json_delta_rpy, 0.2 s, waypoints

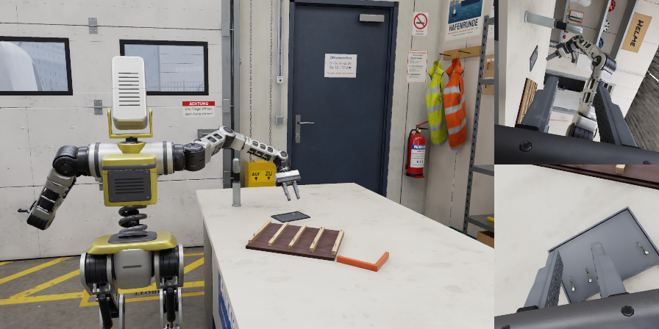R 183 -671 849, -66 -11 -75, -4 99 -11, 32. L 399 73 971, 0 -100 0, 0 0 100, 40. Base. Camera -1454 -124 1301, 96 -20 -17, -20 -98 0

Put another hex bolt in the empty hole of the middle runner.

{"right": {"position": {"x": 18.5, "y": 0.5, "z": -27.6}, "rotation": {"roll": 6.0, "pitch": 4.0, "yaw": 7.4}}, "left": {"position": {"x": 0.0, "y": 0.0, "z": 0.1}, "rotation": {"roll": 0.0, "pitch": -0.2, "yaw": 0.1}}, "base": {"forward": 0.8, "left": 0.0, "turn_left": 0.0}}
